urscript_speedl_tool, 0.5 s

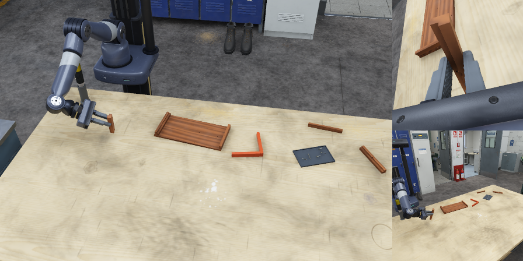R -389 1131 1325, 89 45 1, -17 37 -91, 17. Base. Camera 1256, -1 67 74, 100 2 0

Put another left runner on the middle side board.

speedl(in_tool([0.069, -0.042, 0.125, -0.01, -0.58, 0.86]), a=5)
rq_move(255)
set_base([0.000, 0.000, 0.000])
